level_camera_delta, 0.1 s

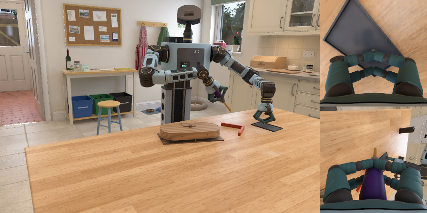R 369 313 1450, 61 74 29, 72 -67 19, 0, tips 19 -7 105, 19 6 103, -19 13 107, -19 -13 108. L 630 458 1421, 0 100 -3, -99 0 16, 0, tips 19 4 108, 19 -5 108, -19 -6 108, -19 5 108. Base. Camera 1228, 1 25 97, 100 -2 0

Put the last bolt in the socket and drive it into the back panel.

R500499500t500504496i500492494m500485487r500516487 L500491500500500500500t500494495i500509493m500509493r500491493 B500500500
